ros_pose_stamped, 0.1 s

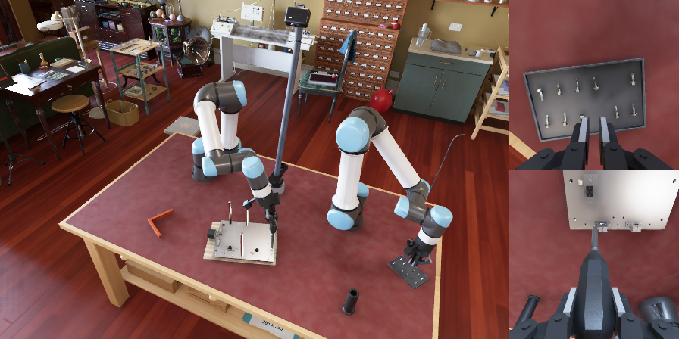R 427 154 232, -11 32 -94, -94 -34 -1, 32. L 239 735 65, 1 -7 -100, -66 -75 4, 10. Camera 1371 488 1252, -72 -33 -61, -42 91 2
right_pose: {position: {x: 0.4266, y: 0.1536, z: 0.2318}, orientation: {x: -0.806, y: 0.566, z: 0.137, w: 0.100}}
right_gripper: {position: 0.0319}
left_pose: {position: {x: 0.2395, y: 0.7346, z: 0.0646}, orientation: {x: 0.935, y: -0.352, z: 0.017, w: 0.029}}
left_gripper: {position: 0.0100}

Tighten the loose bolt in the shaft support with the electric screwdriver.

right_pose: {position: {x: 0.4266, y: 0.1534, z: 0.2327}, orientation: {x: -0.806, y: 0.567, z: 0.137, w: 0.100}}
right_gripper: {position: 0.0223}
left_pose: {position: {x: 0.2346, y: 0.7526, z: 0.0516}, orientation: {x: 0.946, y: -0.324, z: 0.002, w: 0.002}}
